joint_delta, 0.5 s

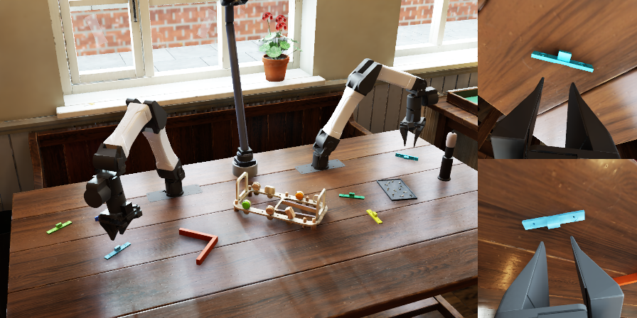R joints -39 25 86 67 79 -75, 349 -546 62, 15 13 -98, -59 81 1, 34. L joints -87 28 82 65 88 44, 115 680 61, 4 7 -100, -75 -66 -7, 34. Camera 1708 -642 952, -84 30 -44, 34 94 -1

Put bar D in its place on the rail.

R494501549437496510500 L522501554471512513500
